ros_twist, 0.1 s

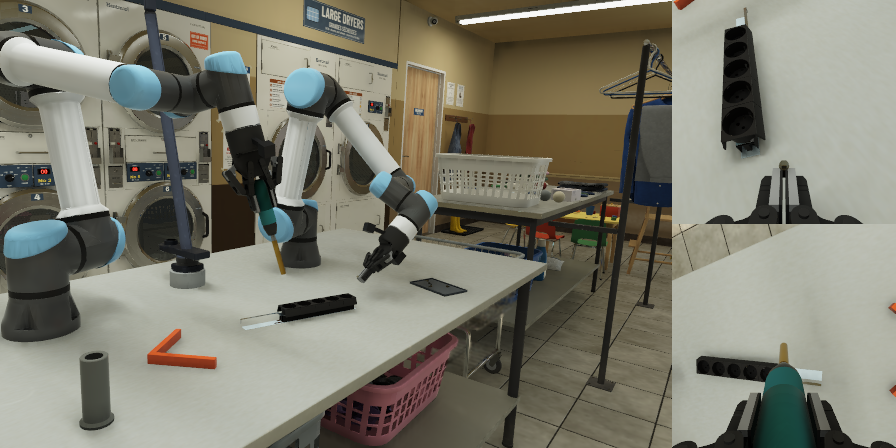R 440 -127 1066, 20 19 -96, -27 -93 -24, 32. L 456 249 833, -24 -69 -68, -86 47 -18, 2. Camera 1199 -854 1196, -60 78 -17, 79 62 4

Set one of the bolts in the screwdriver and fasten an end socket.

right_twist: {linear: {x: -0.027, y: 0.216, z: -0.004}, angular: {x: 0.07, y: -0.17, z: 0.73}}
right_gripper: {position: 0.022}
left_twist: {linear: {x: -0.016, y: -0.050, z: 0.005}, angular: {x: 0.03, y: 0.50, z: 0.44}}
left_gripper: {position: 0.000}
